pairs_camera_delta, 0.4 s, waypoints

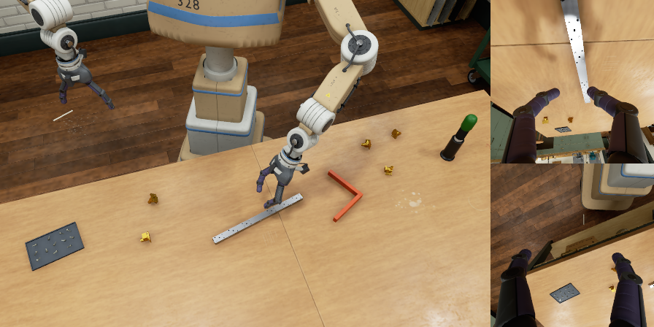R -474 -183 1246, -1 58 81, 99 12 -8, 126, tips 0 -74 146, 0 74 147. L 54 95 1228, -41 69 60, 33 72 -61, 43, tips 0 32 146, 0 -28 147. Base. Camera 1131, 1 -59 -81

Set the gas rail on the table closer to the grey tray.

R: position x=+0 y=+0 z=+0 thumb thumb_x=+0 thumb_y=+0 thumb_z=+0 index index_x=+0 index_y=+0 index_z=+0 | L: position x=+18 y=+24 z=+5 rotation rx=+2.7 ry=-8.9 rz=-4.7 grip=-23 thumb thumb_x=+0 thumb_y=-4 thumb_z=+0 index index_x=+0 index_y=+0 index_z=+0 | base forward=+0 left=+0 turn_left=+0.0
